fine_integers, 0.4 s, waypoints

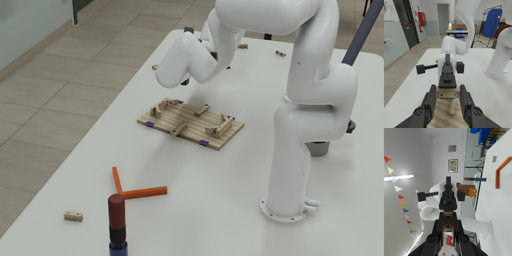R 405 -49 229, 0 96 27, 0 27 -96, 14. L 404 -6 241, 0 -97 -25, -100 0 0, 41. Camera 65 1464 896, 19 -84 -51, -97 -24 4
40485,-4903,22872,-12955,-36,-38,1364,40395,-580,24065,13936,-13967,10815,4127

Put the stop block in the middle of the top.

40376,-4975,22885,-12943,-51,-23,2681,40396,-559,24077,13955,-14051,10759,3175
